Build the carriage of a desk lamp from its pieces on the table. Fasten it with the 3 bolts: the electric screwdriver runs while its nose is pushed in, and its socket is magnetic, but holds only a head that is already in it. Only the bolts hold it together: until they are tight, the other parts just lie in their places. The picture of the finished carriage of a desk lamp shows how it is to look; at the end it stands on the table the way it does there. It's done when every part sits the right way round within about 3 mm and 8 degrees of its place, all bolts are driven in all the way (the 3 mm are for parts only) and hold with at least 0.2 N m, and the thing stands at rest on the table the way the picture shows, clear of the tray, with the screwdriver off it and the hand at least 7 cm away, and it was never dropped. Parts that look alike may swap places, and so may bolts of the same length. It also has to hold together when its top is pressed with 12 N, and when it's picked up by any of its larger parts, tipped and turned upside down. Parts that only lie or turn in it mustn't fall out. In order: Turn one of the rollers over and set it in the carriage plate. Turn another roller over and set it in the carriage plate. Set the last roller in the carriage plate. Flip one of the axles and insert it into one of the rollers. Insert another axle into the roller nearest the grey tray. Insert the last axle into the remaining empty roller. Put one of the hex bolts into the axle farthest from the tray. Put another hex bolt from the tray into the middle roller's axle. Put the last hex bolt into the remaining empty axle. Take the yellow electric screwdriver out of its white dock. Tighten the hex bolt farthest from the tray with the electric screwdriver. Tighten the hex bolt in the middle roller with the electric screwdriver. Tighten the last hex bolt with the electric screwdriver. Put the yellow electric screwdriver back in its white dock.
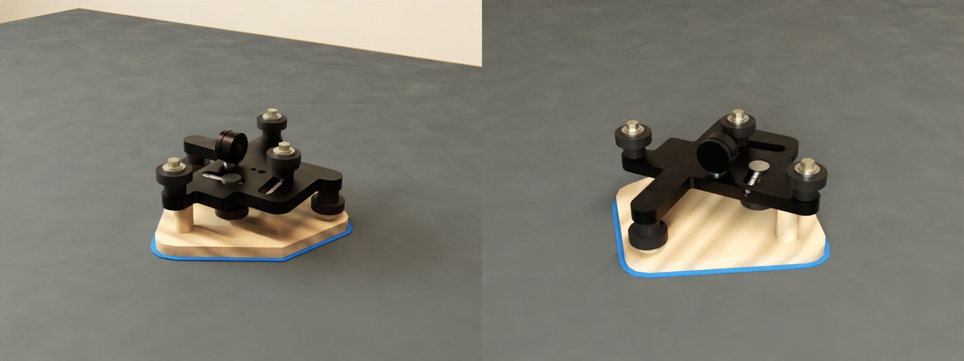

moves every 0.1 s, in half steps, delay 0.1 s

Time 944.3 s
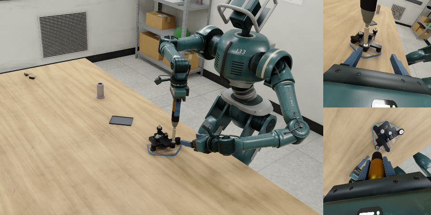C528 R529686577500600499486501599034e518637651 L547715572442538572578499563080e651685551

hold
hold
hold
hold
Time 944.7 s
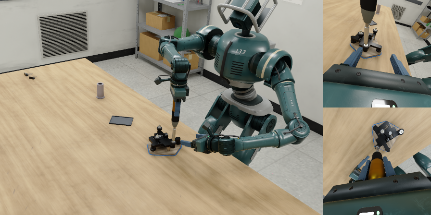C528 R529686577500600499486501599034e518637651 L547715572442538572578499563080e651685551

hold
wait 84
R500500500
R501506502
R501510502
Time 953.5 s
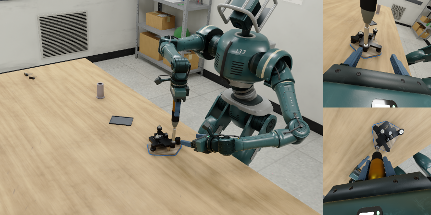C528 R529686577500600499486501599034e518637651 L547715572442538572578499563080e651685551

R500510500
R497508499
R496504498
R494504499
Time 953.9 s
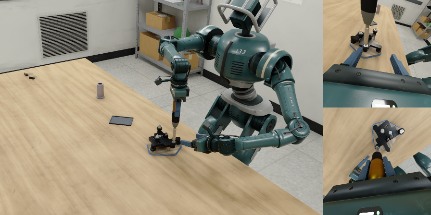C528 R529687577501600499485501599034e518637651 L547715572442538572578500563080e651685551

R497504499
R502504499
hold
R503502501
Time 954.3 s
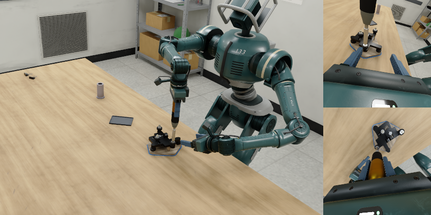C528 R529687577500600500486500599034e518637651 L547715572442538572578499563080e651685551

R502502503
R500502504
R498502504
R497502502
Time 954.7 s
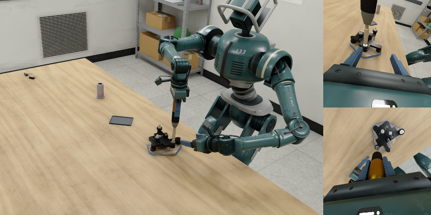C528 R529687577500600499485501599034e518637651 L547715572442538572578499563080e651685551

R497502499
R498502497
R501502497
hold
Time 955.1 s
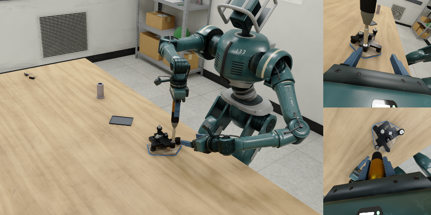C528 R529687577500600500486500599034e518638651 L547715572442538572578500563080e651685551

R500502500
hold
hold
R500502500
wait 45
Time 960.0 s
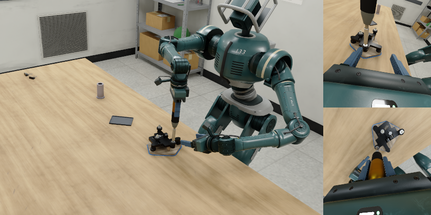C528 R529687577500600499486501599034e518637651 L547715572442538572578499563080e651685551

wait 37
R500496500
R500492500
R500486500
R500484500
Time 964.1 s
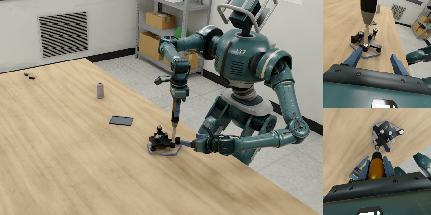C528 R529686577500600500486500599034e518637651 L547715572442538572578499563080e651685551

R500488500
hold
R499500498
R499504498
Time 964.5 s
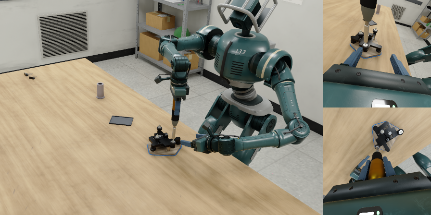C528 R529685577500600499486501599034e518636651 L547715572442538572578499563080e651685551

R498506501
R501506502
R500504500
R500504500
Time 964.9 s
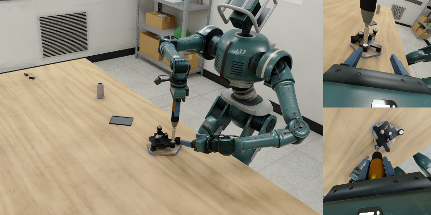C528 R529686577500600500486501599034e518637651 L547715572442538572578499563080e651685551

R500506500
R500506500
R500498500
hold
hold
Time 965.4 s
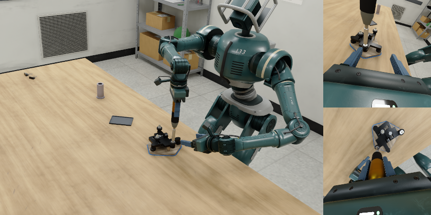C528 R529687577500600500486501599034e518637651 L547715572442538572578500563080e651685551

hold
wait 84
R503498501
R504498502
hold
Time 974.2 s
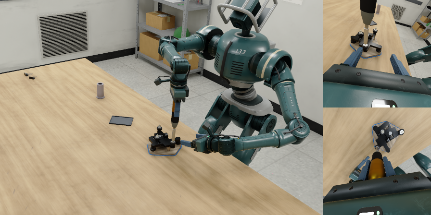C528 R529687577500600500486501599034e518637651 L547715572442538572578499563080e651685551

R499498503
R498498501
R497498499
R498498497
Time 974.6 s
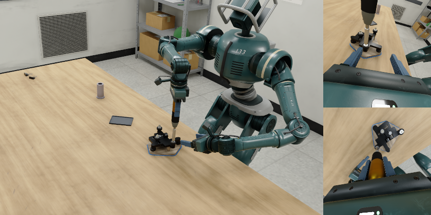C528 R529687577500600499486501599034e518637651 L547715572442538572578499563080e651685551

R500498496
R501500497
R504500500
hold
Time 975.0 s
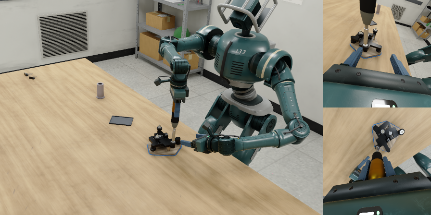C528 R529687577500600500486500599034e518637650 L547715572442538572578499563080e651685551

R504498502
R499498503
R498498501
R497500499
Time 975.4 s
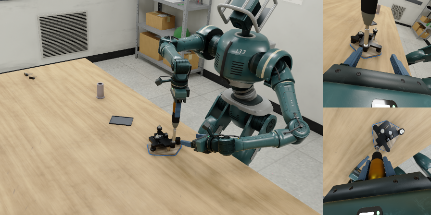C528 R530687577500600499485501599034e518637651 L547715572442538572578499563080e651685551

hold
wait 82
R500504500
R500508500
R500510500
